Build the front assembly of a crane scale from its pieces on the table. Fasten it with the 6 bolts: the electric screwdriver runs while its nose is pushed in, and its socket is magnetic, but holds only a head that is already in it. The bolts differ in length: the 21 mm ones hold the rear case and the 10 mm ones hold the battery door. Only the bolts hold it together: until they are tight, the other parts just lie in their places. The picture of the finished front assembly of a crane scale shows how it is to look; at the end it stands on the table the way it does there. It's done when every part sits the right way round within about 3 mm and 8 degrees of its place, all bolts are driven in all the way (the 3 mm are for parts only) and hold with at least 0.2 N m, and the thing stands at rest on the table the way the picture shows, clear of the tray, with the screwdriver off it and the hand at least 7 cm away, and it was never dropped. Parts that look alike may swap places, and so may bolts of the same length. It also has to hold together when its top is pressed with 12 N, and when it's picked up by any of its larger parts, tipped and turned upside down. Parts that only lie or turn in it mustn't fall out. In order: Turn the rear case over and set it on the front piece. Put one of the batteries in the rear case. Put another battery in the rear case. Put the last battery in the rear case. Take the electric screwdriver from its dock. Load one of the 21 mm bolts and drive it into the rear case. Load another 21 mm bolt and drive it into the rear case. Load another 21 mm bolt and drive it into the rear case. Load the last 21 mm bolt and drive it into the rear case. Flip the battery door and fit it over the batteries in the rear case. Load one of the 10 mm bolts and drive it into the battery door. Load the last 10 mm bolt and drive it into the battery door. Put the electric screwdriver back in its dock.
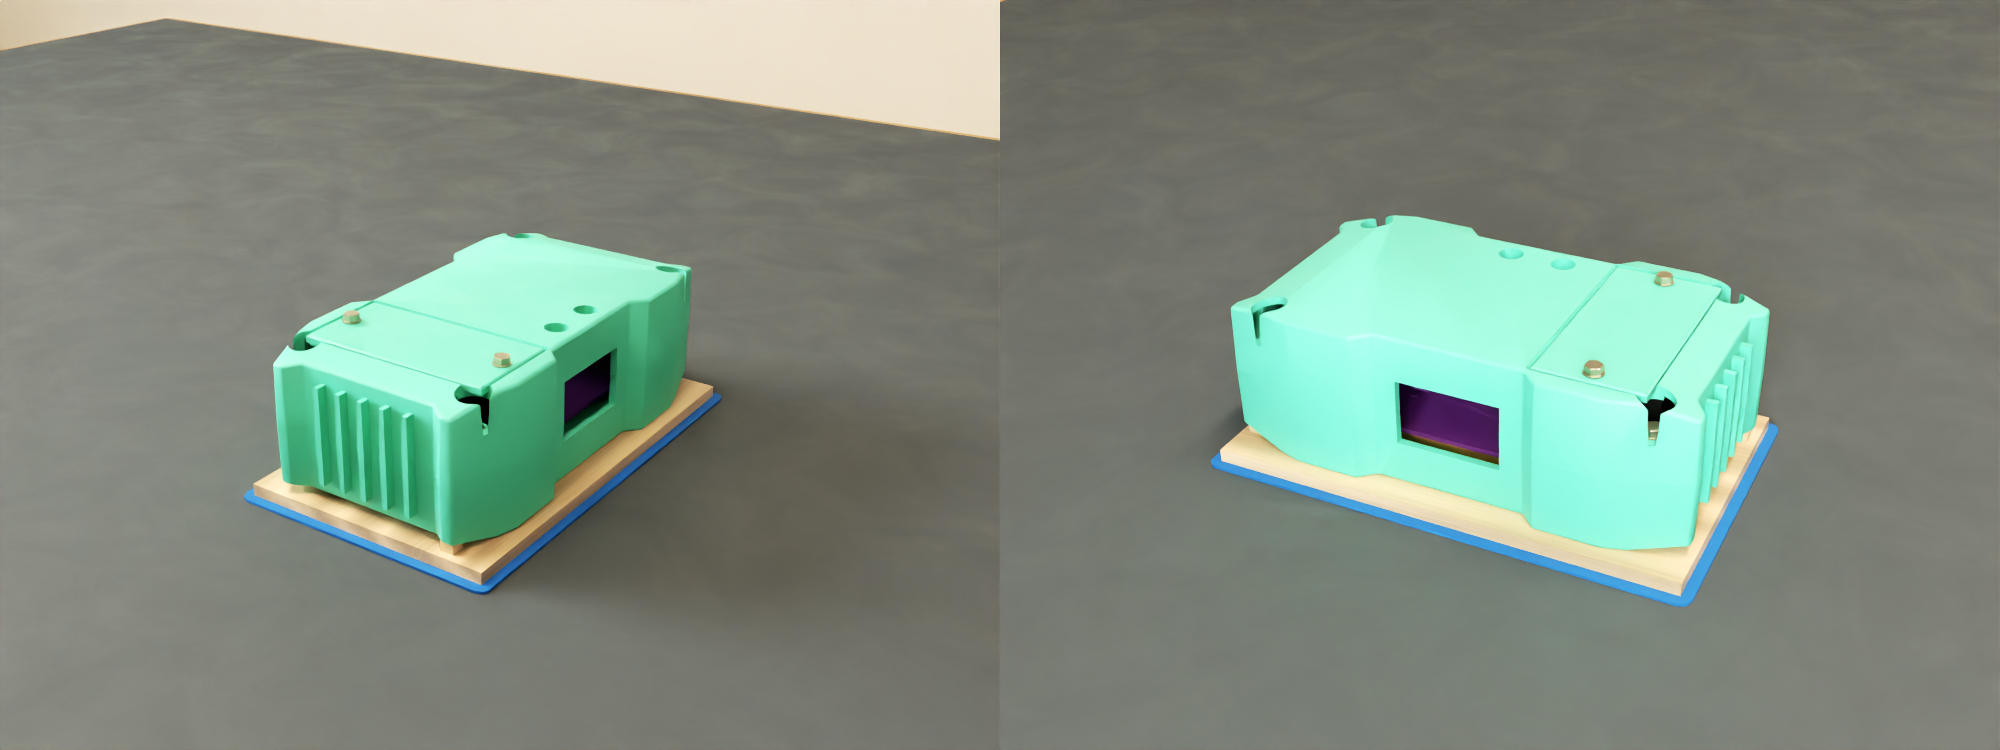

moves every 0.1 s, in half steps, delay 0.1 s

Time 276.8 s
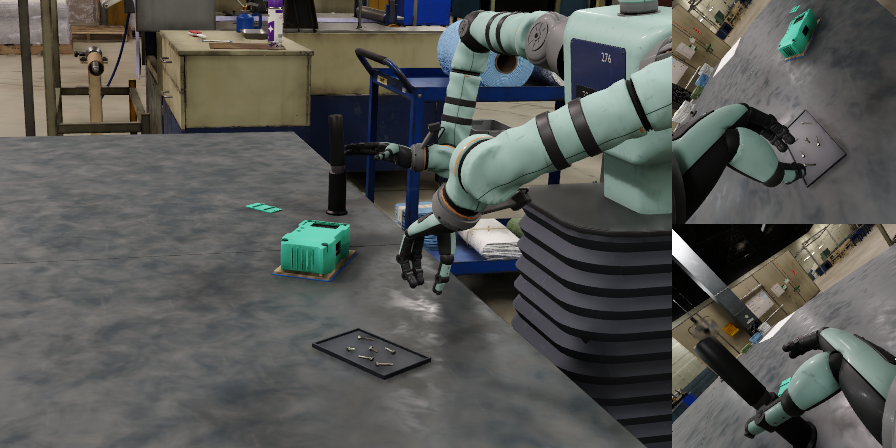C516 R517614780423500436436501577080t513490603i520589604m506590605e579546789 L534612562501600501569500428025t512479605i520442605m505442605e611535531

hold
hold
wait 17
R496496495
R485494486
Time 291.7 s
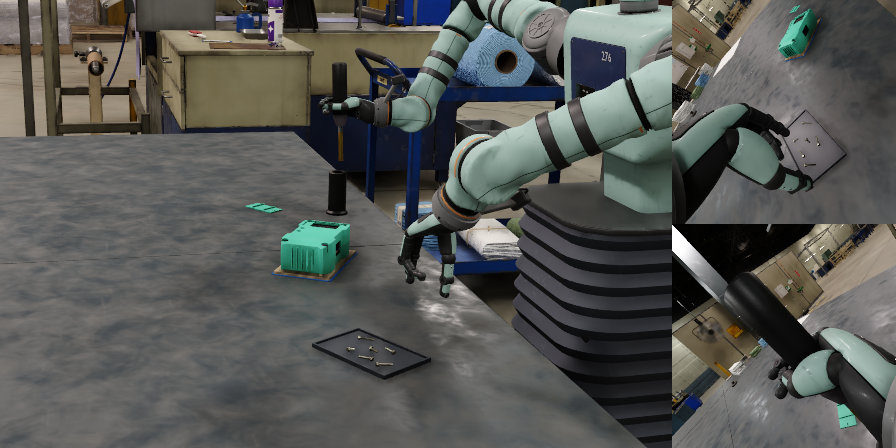C516 R494586762423500436436501577000t513548597i519540603m503527599e580528788 L534612562501600501569500428043t512497606i517421607m504461584e611534531

Lt501510498m501500486
Lm500500493
hold
hold
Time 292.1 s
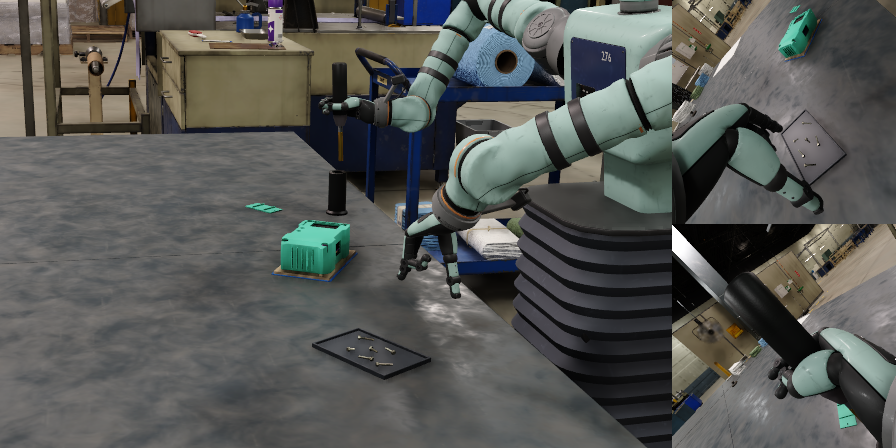C516 R494586762423500436436501577000t513548597i519540603m503527599e580528788 L534612562501600501569500428060t513511603i513413605m505463563e611534531

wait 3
L499498498500498500500t500495501i500505500
L495500497502494499500t500491500i500511494
L491504497502490499500t500489496i500511491
L489504497502488499500t500487489i500508487
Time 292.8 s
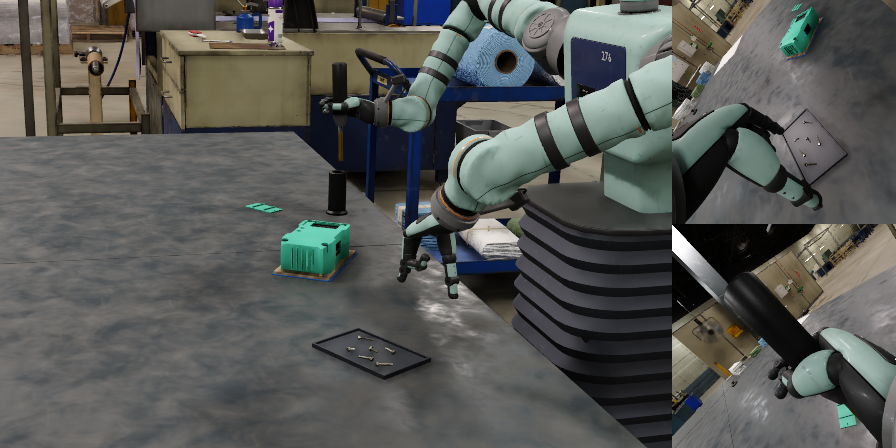C516 R494586762423500436436501577000t513548597i519540603m503527599e580528788 L533613562501600501570500429051t513506604i513420606m505464562e611535531

L487504498502488499500t500488488i501508490
L487504498503488501500t500489491i501510495
L487504498503488501500t501489496i501510498
L488504496502488499500t501491498i501510499
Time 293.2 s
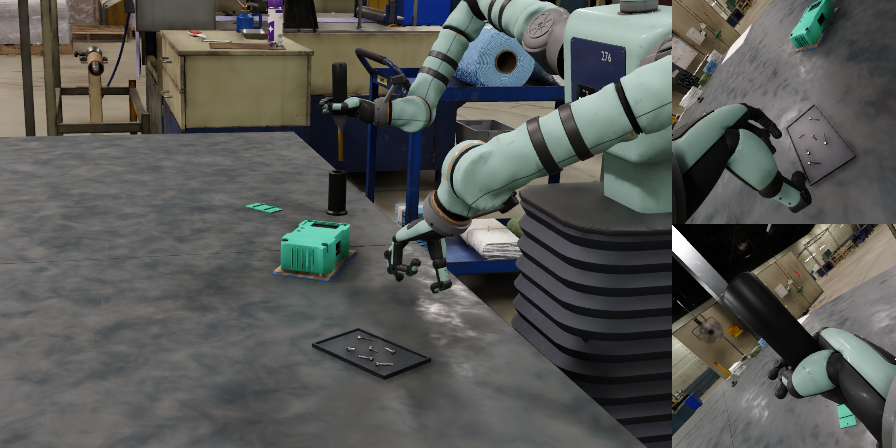C516 R494586762423500436436501577000t513548597i519540603m503527599e580528788 L530614562502600503577501436029t513490592i514434592m505464562e609536532

L488504496502488499500t501490499i501511500
L489506497502488499500t500492499i500505500
L489504497502488499500t500494500i500504500
L488504496503488501500t500495500
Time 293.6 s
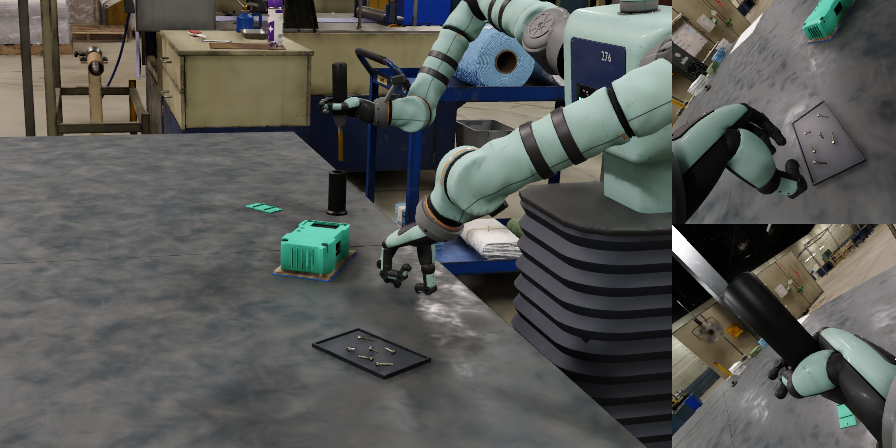C516 R494586762423500436436501577000t513548597i519540603m503527599e580528788 L527616561502600505582501443011t514478591i515445592m505464562e606537532

L488504496503488501500t500501499i501507498m500500499
L486504496502488499500t501493495i503514493m500500498
L484506497502486499500t502484491i504519488m500500497
L482506495503482501500i502512492
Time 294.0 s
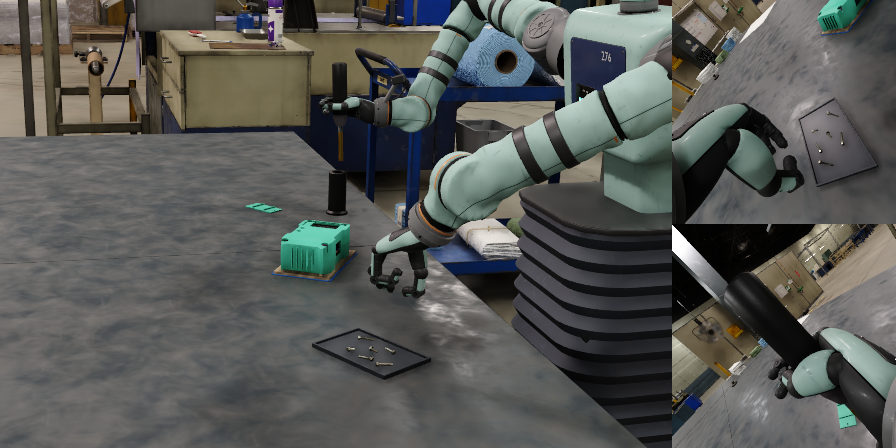C516 R494586762423500436436501577000t513548597i519540603m503527599e580528788 L524617561502600507587502451003t514474589i516453589m505464561e604537533

L479508494504480501500t500504503i498489506m500500502
L475510495504478501500m500500502
L477510495504478501500t500506504m500500502
L482506495503484501500i499496501
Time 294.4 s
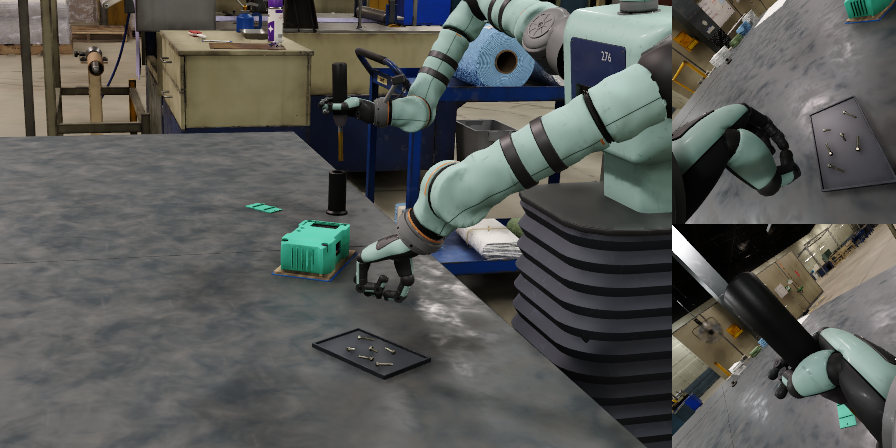C516 R494586762423500436436501577000t513548597i519540603m503527599e580528788 L518620560501599510594503465000t515470588i516452590m505464561e600538535

L489502497501490502500
hold
hold
L504498499500500500500
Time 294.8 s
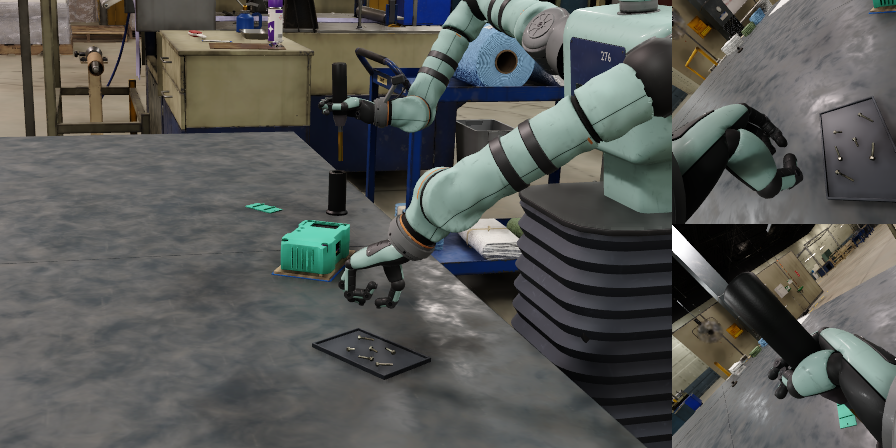C516 R494586762423500436436501577000t513548597i519540603m503527599e580528788 L515621559500599512596504473005t515473591i515448591m505464562e597538536

hold
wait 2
L503496501
hold
hold
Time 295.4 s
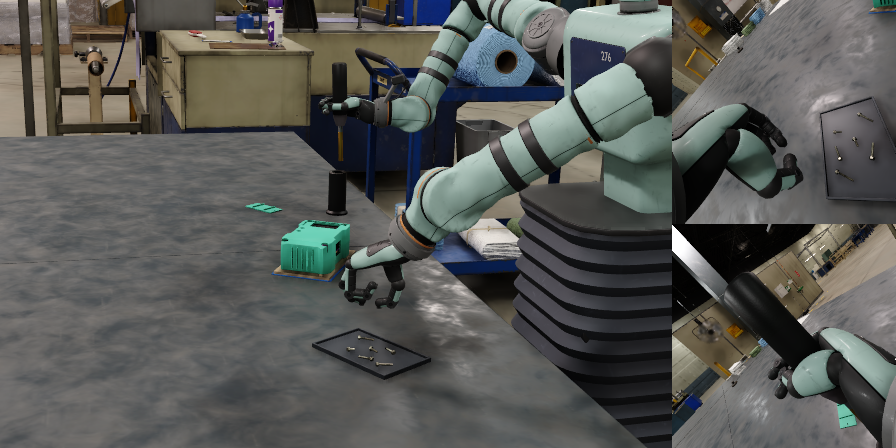C516 R494586762423500436436501577000t513548597i519540603m503527599e580528788 L515621560500599512596504473005t515473591i515448591m505464562e597538537

hold
hold
hold
Rm499497498
hold
hold
Rm499496497
hold
hold
hold
hold
hold
hold
hold
hold
hold
hold
hold
hold
hold
hold
hold
hold
hold
hold
hold
hold
hold
hold
hold
hold
Rt506518488
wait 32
Le486486509
Le476472516
Le476472516
Le478478516
